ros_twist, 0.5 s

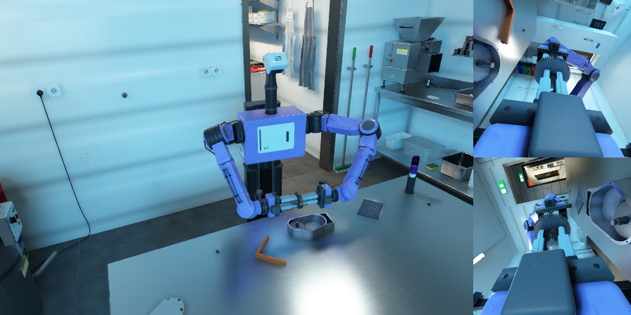R 474 -40 176, 1 100 0, 0 0 -100, 26. L 475 4 176, 0 -100 0, 0 0 100, 12. Base. Camera 1581 -510 964, -88 18 -43, 22 97 -5

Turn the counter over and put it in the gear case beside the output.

right_twist: {linear: {x: 0.000, y: 0.000, z: 0.000}, angular: {x: 0.00, y: 0.00, z: 0.00}}
right_gripper: {position: 0.016}
left_twist: {linear: {x: 0.000, y: 0.000, z: 0.000}, angular: {x: 0.00, y: 0.00, z: 0.00}}
left_gripper: {position: 0.000}
cmd_vel: {linear: {x: 0.000, y: 0.000}, angular: {z: 0.000}}
